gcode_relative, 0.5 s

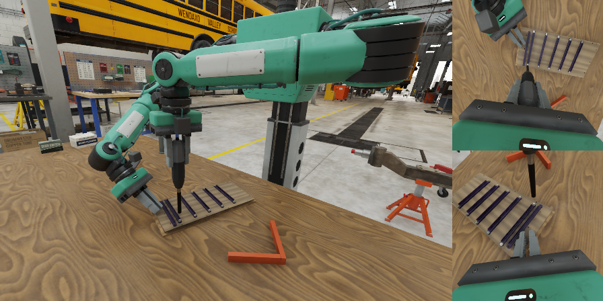R 616 -68 790, -33 63 -70, 89 46 0, 7. L 598 21 962, 1 0 -100, -96 28 -1, 30. Base. Camera 887 406 1155, -74 -59 -33, -64 77 4

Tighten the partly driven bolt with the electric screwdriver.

T1 G91 G1 X0.0 Y0.0 Z0.0 A0.0 B0.0 C0.0 S8.7
T2 G91 G1 X-0.3 Y-0.2 Z-22.6 A0.0 B0.0 C0.0 S19.8
